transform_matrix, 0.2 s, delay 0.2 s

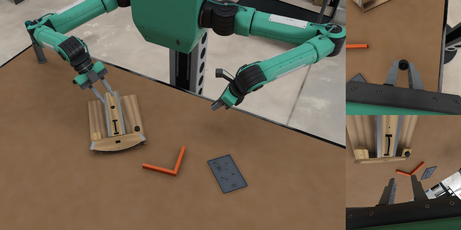R 570 2 206, 2 59 -81, -87 41 28, 32. L 374 359 157, 1 -53 -85, -100 0 -1, 21. Base. Camera 1225 630 1034, -60 -33 -73, -47 88 0
right matrix: -0.494 -0.869 0.022 0.570 -0.694 0.409 0.593 0.002 -0.524 0.278 -0.805 0.206; gripper: 0.032
left matrix: -0.004 -1.000 0.005 0.374 -0.851 0.001 -0.525 0.359 0.525 -0.007 -0.851 0.157; gripper: 0.021
base: 0.000 0.000 0.000

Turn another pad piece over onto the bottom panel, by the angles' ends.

right matrix: -0.237 -0.972 0.010 0.579 -0.407 0.109 0.907 -0.014 -0.882 0.211 -0.421 0.276
left matrix: -0.004 -1.000 0.001 0.430 -0.599 0.002 -0.801 0.298 0.801 -0.004 -0.599 0.215; gripper: 0.016
